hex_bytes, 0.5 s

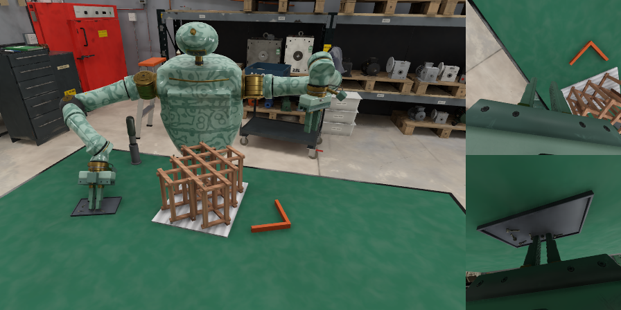R -475 610 754, 2 79 -61, 100 0 3, 12. L 282 354 883, 0 100 0, -82 0 -57, 26. Base. Camera 628, 1 47 88, 100 -2 0

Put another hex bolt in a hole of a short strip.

7A88097867F77FE7FEFF4800800800800800800C2A800800800
